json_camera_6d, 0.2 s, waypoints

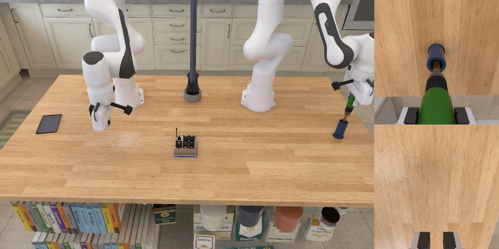R -316 -4 1160, 1 80 60, -3 60 -80, 13. L 718 -107 1273, 0 79 61, 5 -61 79, 34. Camera 894, 0 -79 -61
{"right": {"position": [-0.316, -0.004, 1.160], "rotation": [1.000, 0.013, -0.026, -0.028, 0.599, -0.800], "gripper": 0.013}, "left": {"position": [0.718, -0.107, 1.273], "rotation": [-0.999, -0.031, 0.039, 0.050, -0.608, 0.792], "gripper": 0.034}}

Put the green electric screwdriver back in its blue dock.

{"right": {"position": [-0.316, -0.004, 1.160], "rotation": [1.000, 0.012, -0.026, -0.028, 0.599, -0.800], "gripper": 0.013}, "left": {"position": [0.717, -0.084, 1.290], "rotation": [-0.999, -0.028, 0.041, 0.050, -0.608, 0.792], "gripper": 0.000}}
